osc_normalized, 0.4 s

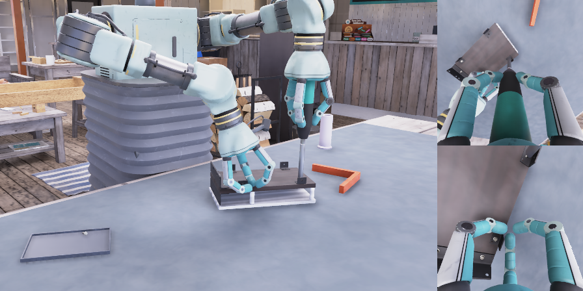R 591 -37 48, 26 26 -93, 85 -52 9, 12, tips 0 -14 132, 12 7 133, -12 7 133. L 624 75 195, 0 2 -100, 55 84 2, 25, tips 0 19 146, 18 -12 146, -18 -11 145. Base. Camera 1268 -629 389, -78 57 -26, 59 81 1

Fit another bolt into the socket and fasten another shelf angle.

[0.000, 0.000, 0.000, 0.000, 0.000, 0.000, 0.75, 0.000, 0.000, 0.000, 0.000, 0.000, 0.000, 0.000, 0.000, 0.000, -0.001, -0.002, -0.009, 0.000, 0.000, 0.000, 0.60, 0.009, 0.113, 0.052, 0.174, -0.084, 0.108, -0.183, -0.085, 0.117, 0.000, 0.000, 0.000]
